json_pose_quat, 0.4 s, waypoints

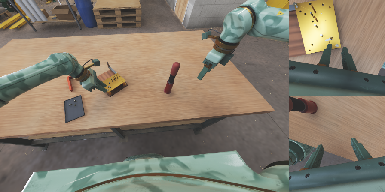R 487 -322 183, 1 0 -100, 61 -79 0, 70. L 526 191 73, 11 -39 -91, -96 -26 0, 26. Base. Camera 175 -6 508, 54 -5 -84, -9 -100 0
{"right": {"position": [0.487, -0.322, 0.183], "rotation": [0.001, 0.947, 0.321, 0.002], "gripper": 0.070}, "left": {"position": [0.526, 0.191, 0.073], "rotation": [0.126, 0.778, -0.593, 0.165], "gripper": 0.026}, "base": [0.000, 0.000, 0.000]}

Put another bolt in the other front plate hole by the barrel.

{"left": {"position": [0.525, 0.195, 0.093], "rotation": [0.127, 0.778, -0.594, 0.164]}}
